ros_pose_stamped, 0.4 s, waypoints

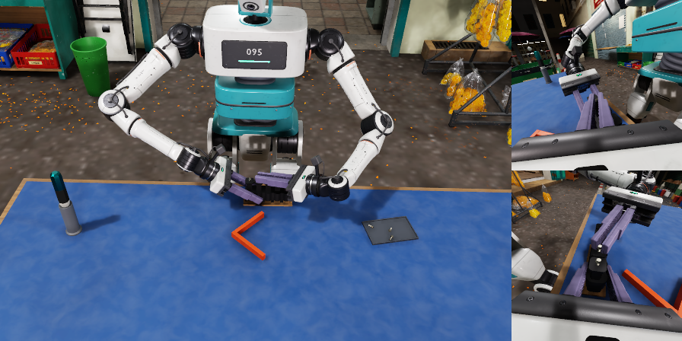R 374 25 27, -2 84 -55, 100 3 0, 41. L 374 32 101, -39 -90 -21, -92 40 0, 8. Base. Camera 1529 54 1082, -77 -2 -64, -4 100 1
right_pose: {position: {x: 0.3741, y: 0.0254, z: 0.0272}, orientation: {x: -0.614, y: -0.630, z: -0.332, w: 0.341}}
right_gripper: {position: 0.0409}
left_pose: {position: {x: 0.3737, y: 0.0321, z: 0.1005}, orientation: {x: 0.427, y: -0.650, z: 0.346, w: 0.525}}
left_gripper: {position: 0.0082}
base: {forward: 0.0000, left: 0.0000, turn_left: 0.000}

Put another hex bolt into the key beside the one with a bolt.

right_pose: {position: {x: 0.3743, y: 0.0252, z: 0.0273}, orientation: {x: -0.615, y: -0.629, z: -0.333, w: 0.341}}
right_gripper: {position: 0.0007}
left_pose: {position: {x: 0.3735, y: 0.0321, z: 0.0956}, orientation: {x: 0.430, y: -0.652, z: 0.347, w: 0.519}}
left_gripper: {position: 0.0041}
base: {forward: 0.0001, left: 0.0000, turn_left: 0.000}
